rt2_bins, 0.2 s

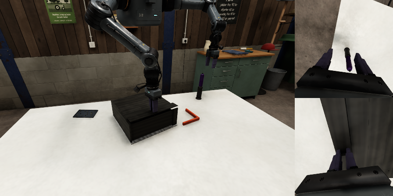R 459 -300 155, 9 -1 -100, -98 19 -9, 17. L 413 371 267, 0 0 -100, 91 -42 0, 68. Base. Camera 958 -766 581, -68 57 -46, 65 76 -2

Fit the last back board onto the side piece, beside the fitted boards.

0 128 128 126 128 128 128 255 128 128 128 128 128 128 71 128 128 128
